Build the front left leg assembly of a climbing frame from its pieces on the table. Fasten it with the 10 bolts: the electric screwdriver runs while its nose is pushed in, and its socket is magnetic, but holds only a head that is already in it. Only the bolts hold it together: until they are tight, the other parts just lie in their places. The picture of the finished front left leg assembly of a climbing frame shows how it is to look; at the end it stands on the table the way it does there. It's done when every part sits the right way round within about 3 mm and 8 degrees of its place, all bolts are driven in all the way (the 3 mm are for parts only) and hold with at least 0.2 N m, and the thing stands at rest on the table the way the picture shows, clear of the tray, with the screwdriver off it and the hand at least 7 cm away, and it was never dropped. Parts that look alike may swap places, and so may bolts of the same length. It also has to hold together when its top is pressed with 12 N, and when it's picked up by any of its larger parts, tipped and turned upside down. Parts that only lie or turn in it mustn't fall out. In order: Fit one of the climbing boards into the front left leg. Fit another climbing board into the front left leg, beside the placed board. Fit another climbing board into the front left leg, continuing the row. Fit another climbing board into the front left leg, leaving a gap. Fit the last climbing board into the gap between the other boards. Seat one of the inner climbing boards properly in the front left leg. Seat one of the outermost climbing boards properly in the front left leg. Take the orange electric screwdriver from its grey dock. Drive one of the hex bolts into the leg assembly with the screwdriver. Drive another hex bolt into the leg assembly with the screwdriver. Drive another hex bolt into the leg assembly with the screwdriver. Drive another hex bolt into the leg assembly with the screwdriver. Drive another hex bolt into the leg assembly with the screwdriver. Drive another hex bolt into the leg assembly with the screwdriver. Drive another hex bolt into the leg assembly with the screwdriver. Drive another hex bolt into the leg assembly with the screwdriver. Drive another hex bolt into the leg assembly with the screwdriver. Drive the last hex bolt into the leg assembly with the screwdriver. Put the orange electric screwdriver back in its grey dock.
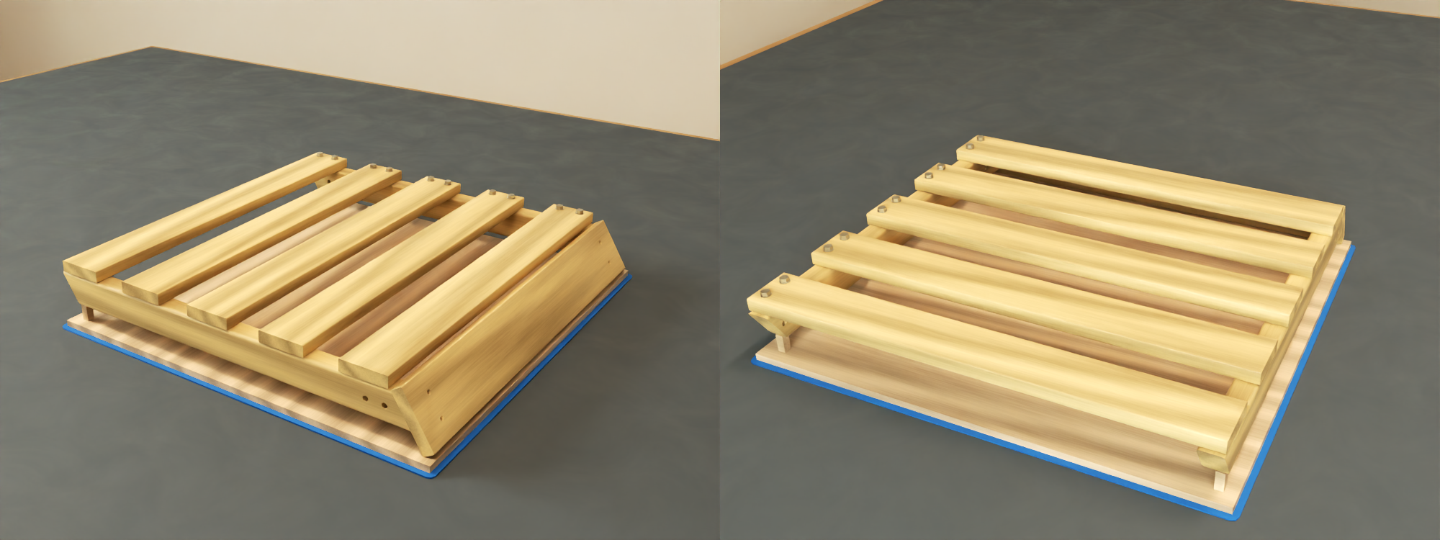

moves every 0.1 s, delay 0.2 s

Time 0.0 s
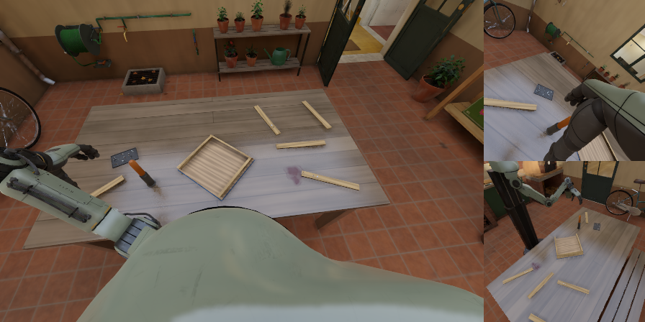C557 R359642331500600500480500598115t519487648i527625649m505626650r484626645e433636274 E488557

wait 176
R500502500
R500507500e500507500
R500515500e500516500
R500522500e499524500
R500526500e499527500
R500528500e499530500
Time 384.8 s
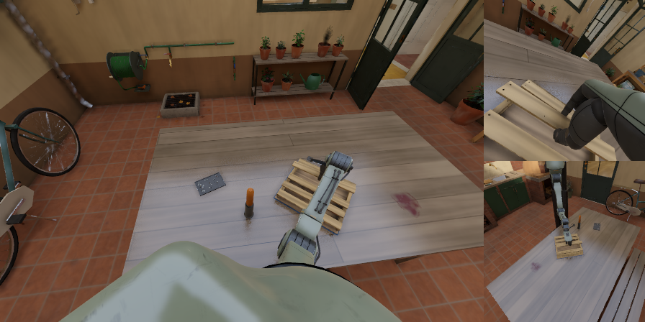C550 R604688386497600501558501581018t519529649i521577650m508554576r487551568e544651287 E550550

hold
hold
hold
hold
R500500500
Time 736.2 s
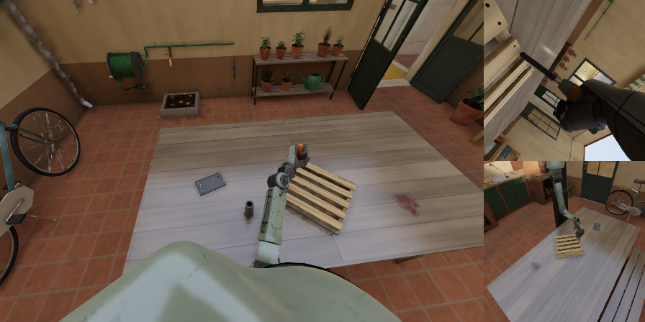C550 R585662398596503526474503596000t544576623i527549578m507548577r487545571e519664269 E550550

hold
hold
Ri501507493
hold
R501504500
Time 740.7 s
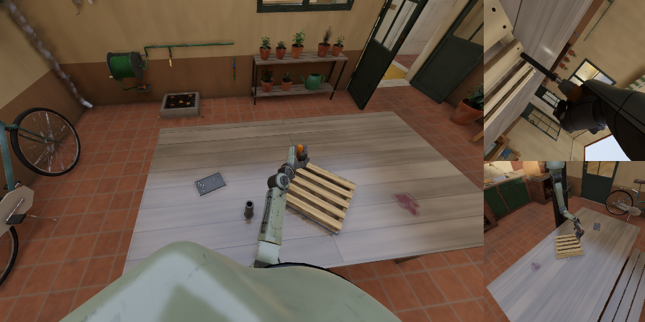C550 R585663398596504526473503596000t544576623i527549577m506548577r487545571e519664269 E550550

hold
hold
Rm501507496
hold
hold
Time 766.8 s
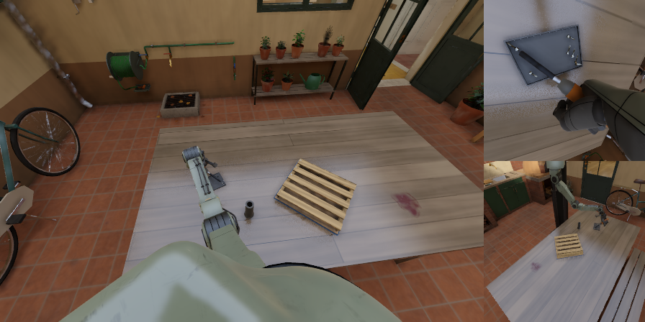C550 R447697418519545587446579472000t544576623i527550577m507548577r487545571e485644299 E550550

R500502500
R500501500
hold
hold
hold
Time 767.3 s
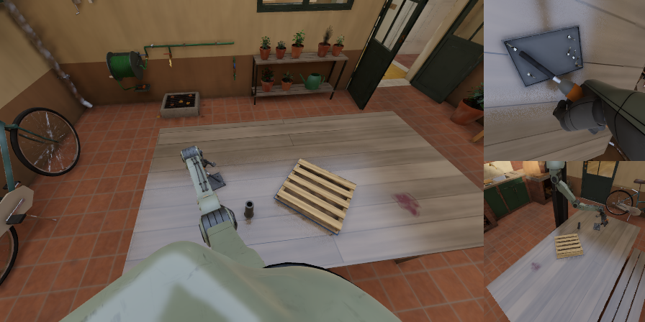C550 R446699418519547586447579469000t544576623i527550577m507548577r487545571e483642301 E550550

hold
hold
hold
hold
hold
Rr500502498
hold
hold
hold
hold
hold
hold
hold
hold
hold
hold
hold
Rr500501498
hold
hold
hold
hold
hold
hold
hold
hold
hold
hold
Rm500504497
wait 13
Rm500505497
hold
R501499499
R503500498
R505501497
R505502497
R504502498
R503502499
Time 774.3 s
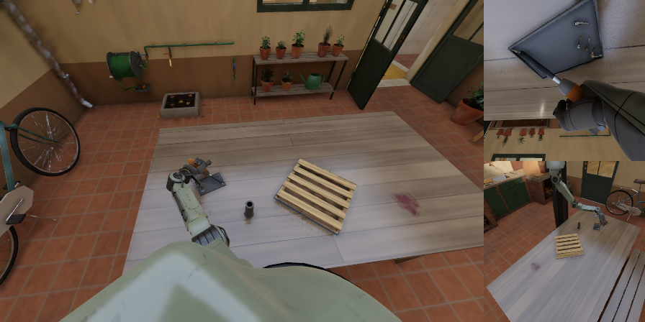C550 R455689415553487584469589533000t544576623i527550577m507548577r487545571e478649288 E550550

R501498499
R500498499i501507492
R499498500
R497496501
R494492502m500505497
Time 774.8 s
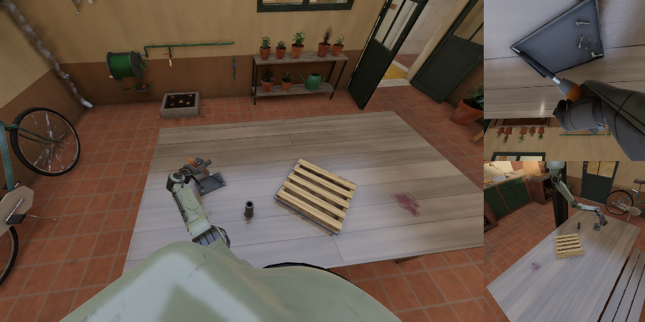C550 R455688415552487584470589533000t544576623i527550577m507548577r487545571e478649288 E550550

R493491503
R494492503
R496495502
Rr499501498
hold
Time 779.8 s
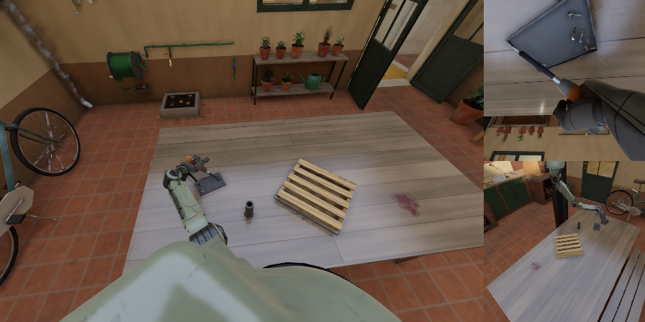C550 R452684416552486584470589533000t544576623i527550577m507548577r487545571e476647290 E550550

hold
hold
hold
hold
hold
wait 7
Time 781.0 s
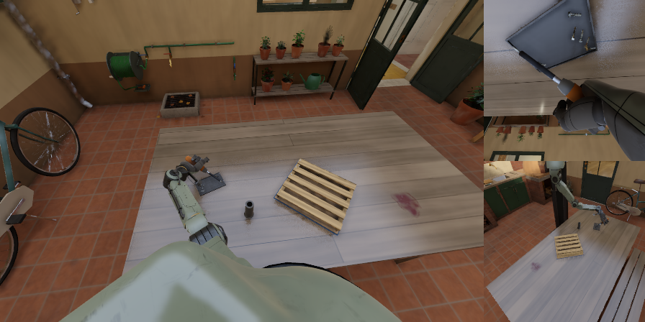C550 R452684416552486584470589533000t544576623i527549577m507548577r487545571e476647290 E550550

Rr501502499
hold
hold
hold
Rr499501498
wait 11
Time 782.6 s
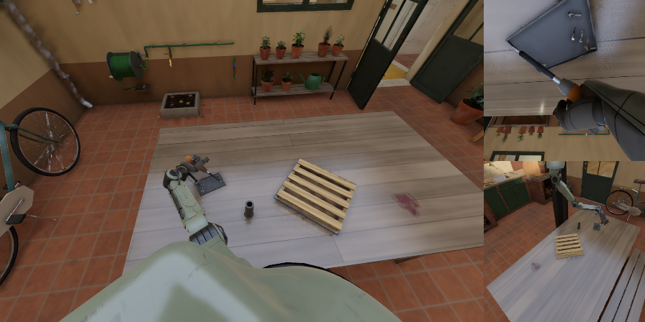C550 R452684416552486584470589533000t544576623i527550577m507548577r487545571e476647290 E550550

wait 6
R501499500
R504497499500500501500r500501497
R509494498501501502500
R519490496503503504500m501505496
R529487494505504505500
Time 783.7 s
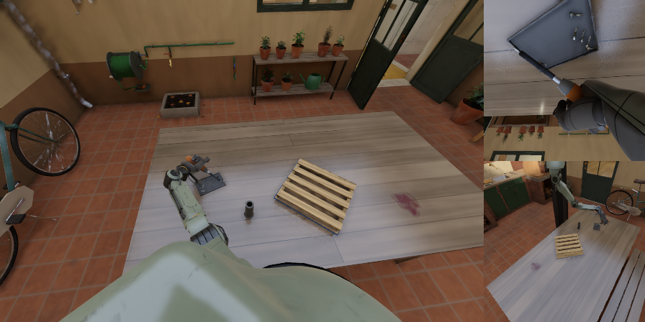C550 R454683416553486584469589534000t544576623i527550577m507548577r487545570e478649288 E550550

R538483493507505507500
R543480492508507508500
R545480491508507508500
R545482491508507507500m499505497r500502499
R545483491508507507500
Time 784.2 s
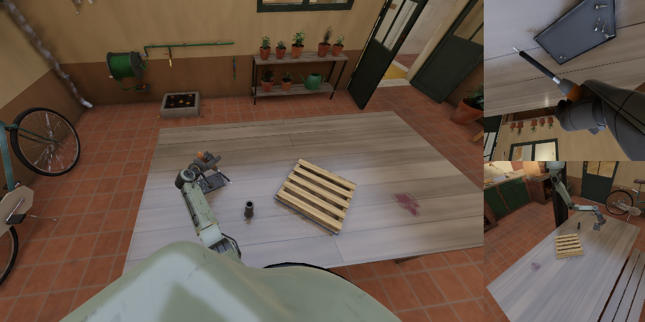C550 R475674412563484576461579548000t544576623i527549577m508548577r487545570e489657280 E550550

R545483491509507508500
R546484490509507508500
R547485490508508508500
R546485490508507508500
R545485489508507508500r500501498
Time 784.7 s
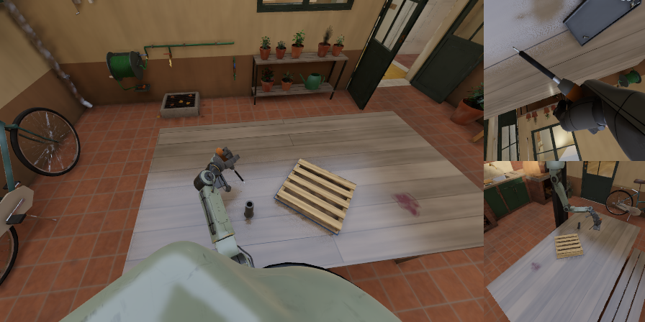C550 R501665407575484565458564565000t544576623i527550577m507548577r487545571e500662271 E550550

R545485489509508508500
R546485489509508508500
R546487489508507508500
R546489488508507509500
R546491488509507509500
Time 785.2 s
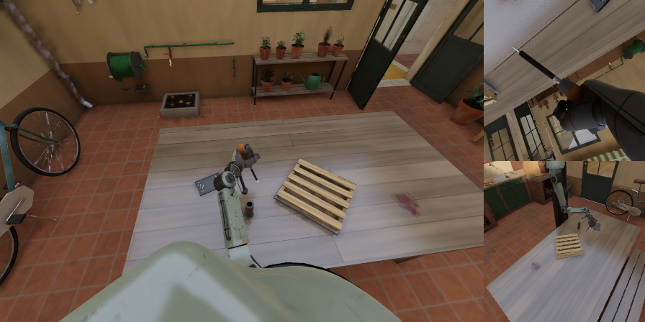C550 R527657400584487552459545579000t544576623i527549577m507548577r487545571e507665264 E550550

R546492488509507508500
R546492487509508509500
R546493486509508509500i500507493
R546493486508507509500
R546493485508507509500
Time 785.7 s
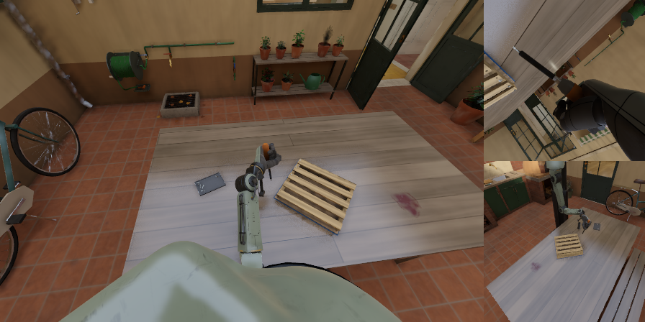C550 R550654394592493539464526589000t544576623i527549577m507548577r487545571e511666261 E550550

R542497486508507508500
R536501489507506507500r499501498
R525505492505504505500
R515507495503503503500i501507493
R507508497
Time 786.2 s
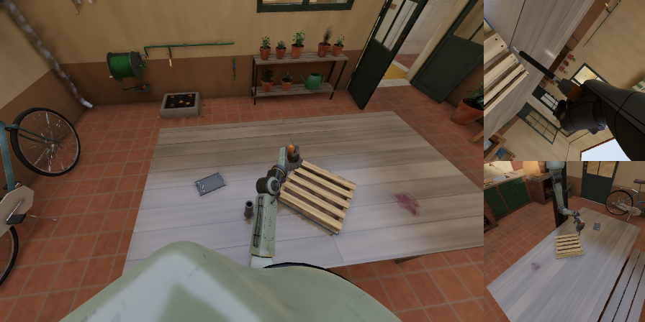C550 R573653387596502528472508596000t544576623i527550577m507548577r486545571e514666258 E550550

R502506498r500501498
R500504499500500501500
R500502500
hold
hold
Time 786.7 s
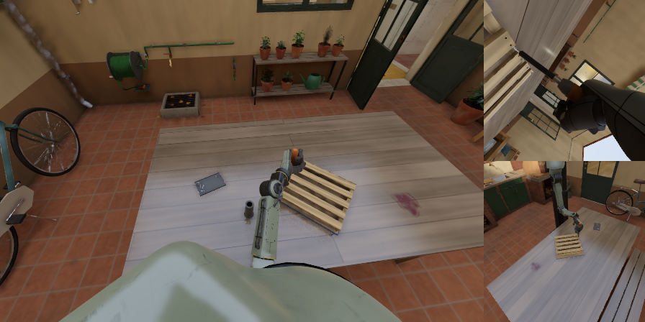C550 R576656385596503526474505596000t544576623i527550577m507548577r486545571e515667257 E550550

Rr501501498
hold
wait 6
Ri501507493r499501498
hold
hold
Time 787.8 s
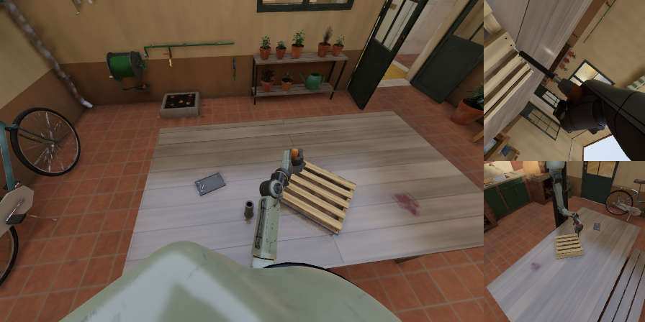C550 R576656385596503526473505596000t544576623i527550577m507548577r487545571e515667257 E550550

hold
Rm501506497
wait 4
Rm499505496
Rr500502498
R500500500
R500501501
hold
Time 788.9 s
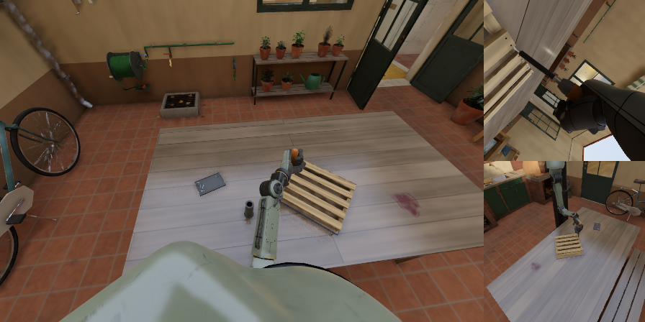C550 R576656385596503526473505596000t544576623i527549577m507548577r486545571e515667257 E550550

hold
R500501500
R499502500
Rr501501498
R500501499
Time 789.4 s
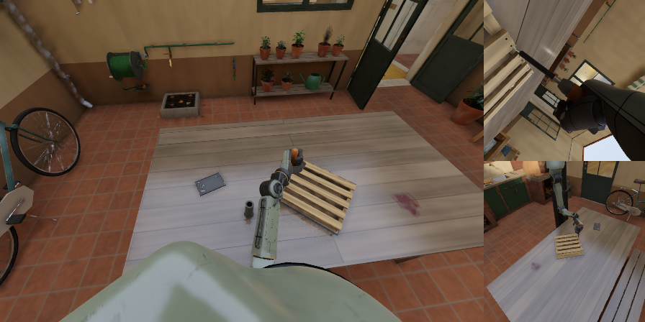C550 R576657386596503526473505596000t544576623i527549577m507548577r486545571e515667257 E550550

hold
R500500501
hold
R499500499r499501498
hold
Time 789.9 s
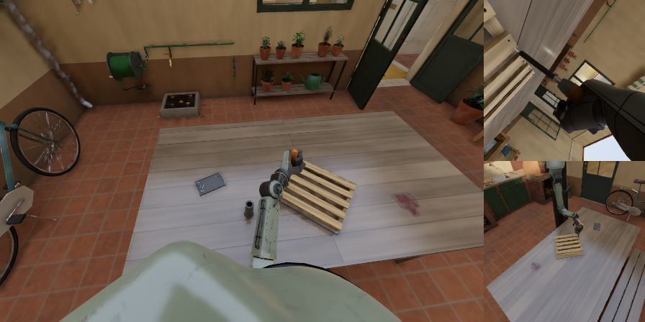C550 R576658386596503526473505596000t544576623i527549577m507548577r487545571e515667257 E550550

R501499498501500501500
R502499499
R502500499
R502500501
R502500502m500506497
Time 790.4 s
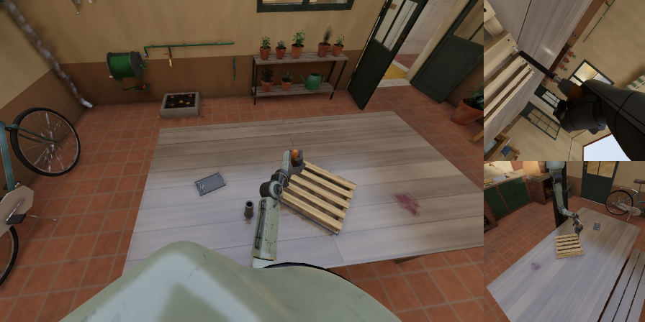C550 R577658385596503527473504596000t544576623i527549577m507548577r486545571e515667257 E550550

R500501502
R498501501
R497499500r500502498
R497499498
R499499497
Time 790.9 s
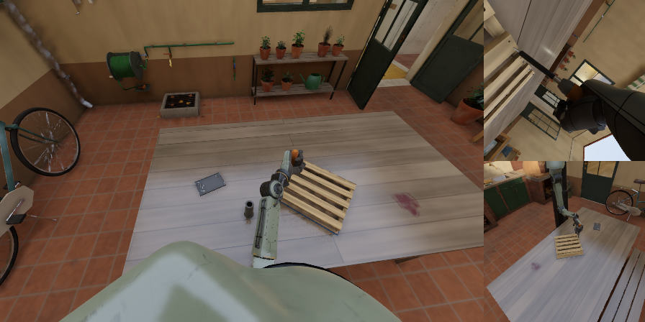C550 R576658386596503526473505596000t544576623i527549577m507548577r486545571e515667257 E550550

R501499497
R503499499
R504500501
R501500501
R497500501
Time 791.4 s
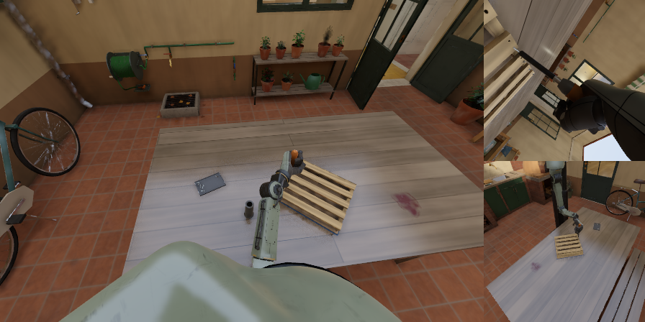C550 R577658385596503526473504596000t544576623i527550577m507548577r487545571e515667257 E550550

R496500500
R498500500m500505496
hold
hold
hold
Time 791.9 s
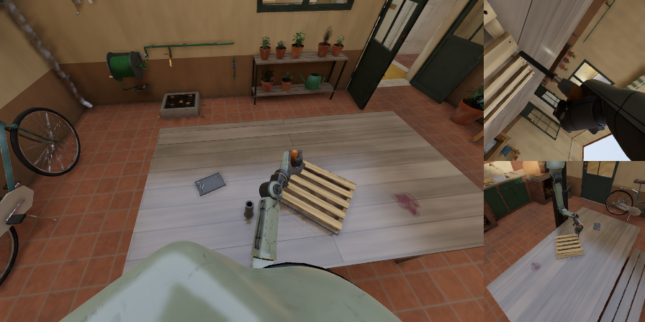C550 R576659386596503526473505596000t544576623i527550577m507548577r487545571e515667257 E550550

hold
hold
Rr500501497
hold
hold
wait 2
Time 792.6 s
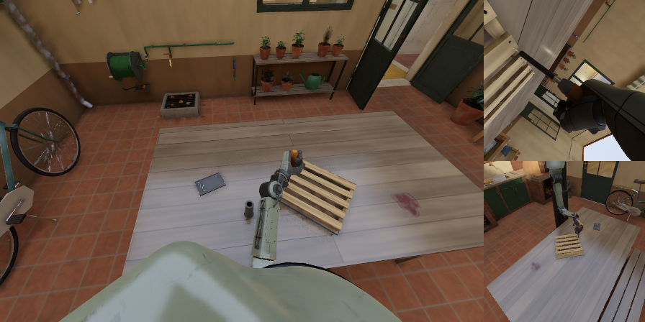C550 R576659386596503526473505596000t544576623i527549577m507548577r487545570e515667257 E550550

Rr500501498
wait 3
Rm500506497
hold
hold
Rr500502499
hold
hold
R499500499
R499501498
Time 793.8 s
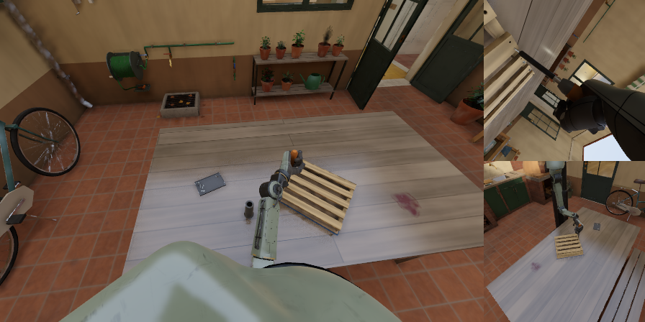C550 R576659386596503526473505596000t544576623i527550577m507548577r487545571e515667257 E550550

R499501498
R500501498r500501498
R500502499
R500502500
R499501500
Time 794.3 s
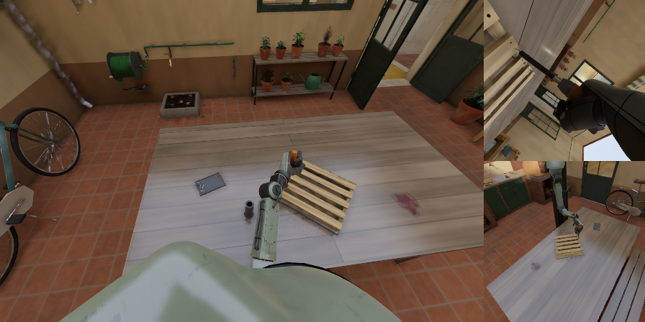C550 R576659385596503526473504596000t544576623i527550577m507548577r487545571e515667256 E550550

R499500499
R500500498
R501500499
R501500500
R501500501
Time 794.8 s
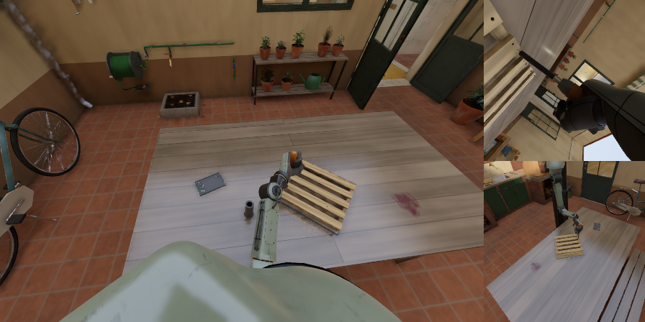C550 R576660385596503526473504596000t544576623i527550577m507548577r487545571e515667255 E550550

R500499501m499505496
R499499501r499501497
R499500499
R500500498m500505496
R501499499
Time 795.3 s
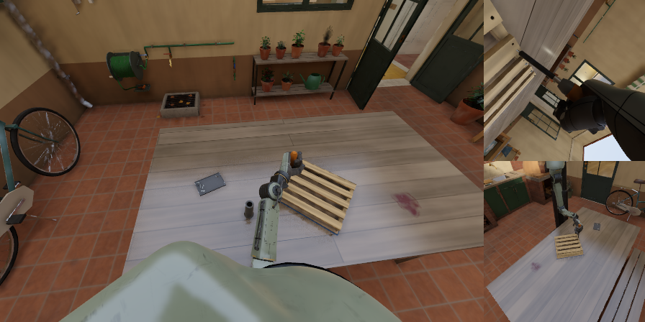C550 R576660385596503526473505596000t544576623i527549577m507548577r487545571e515667256 E550550

R502499500
R501500502
Rr500502498
R498500500
R498500498r501502498
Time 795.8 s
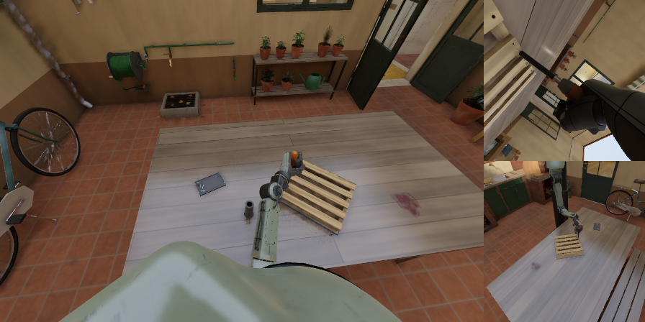C550 R576660385596503526473505596000t544576623i527549577m507548577r486545570e515667256 E550550

R500500498
R502500498i501507494
R502501500m500506497
R502501502
R500501501
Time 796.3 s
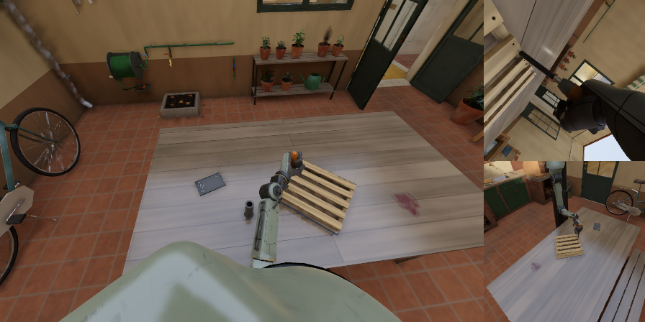C550 R577660385596503526473504596000t544576623i527550577m507548577r487545571e515667256 E550550

hold
R499503500
R500504501r499501498
R500504501
R500504500
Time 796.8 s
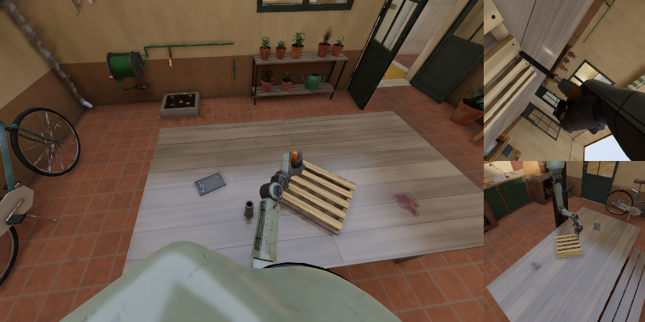C550 R577661385596504526473504596000t544576623i527550578m507548577r487545571e515667256 E550550

R500504500i500507493
R500504500
hold
Rm501505496
hold
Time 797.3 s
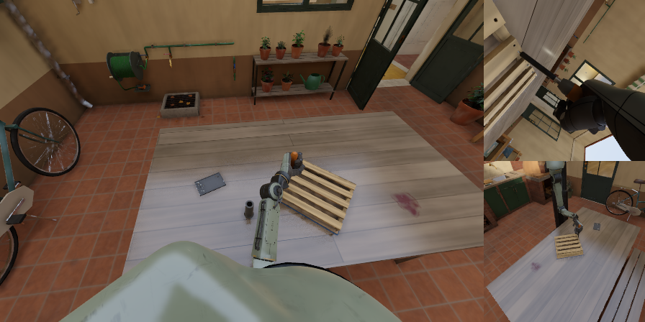C550 R577661385596504527473505596000t544576623i527550577m507548577r486545571e515667256 E550550

Ri501507493r501501498
hold
R501503500
hold
R500504500m500505497
